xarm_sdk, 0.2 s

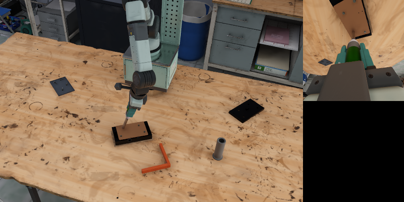R 421 36 180, -7 -31 -95, 93 32 -18, 33. Camera 1398 423 1161, -72 -21 -66, -30 95 3
arm.set_servo_cartesian([421.2, 36.4, 180.3, -169.4, 15.6, 112.0])
arm.set_gripper_position(298)

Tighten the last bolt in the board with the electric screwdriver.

arm.set_servo_cartesian([418.8, 26.1, 182.1, -171.8, 12.3, 111.4])
arm.set_gripper_position(0)
